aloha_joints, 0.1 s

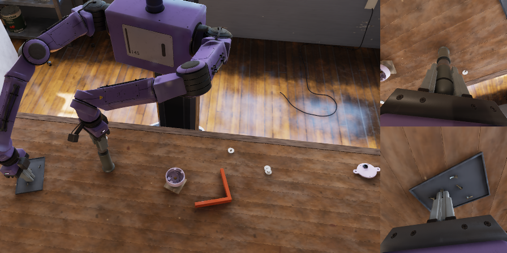R joints 95 21 39 43 -14 -76 -80, 646 -279 777, -4 17 -99, -97 -25 0, 2. L joints 109 9 69 83 -41 -91 -105, 493 -32 922, 0 0 -100, -35 -94 0, 31. Torso joints 700. Base. Camera 1048 521 1923, -58 -22 -79, -36 93 0
[1.907, 0.149, 1.212, 1.449, -0.723, -1.580, -1.838, 0.33, 1.657, 0.372, 0.675, 0.743, -0.251, -1.327, -1.392, 0.02, 0.700, 0.000, 0.000, 0.000]

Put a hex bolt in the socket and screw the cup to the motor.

[1.908, 0.149, 1.212, 1.449, -0.719, -1.583, -1.838, 0.01, 1.727, 0.412, 0.669, 0.853, -0.274, -1.298, -1.411, 0.00, 0.699, 0.000, 0.000, 0.001]
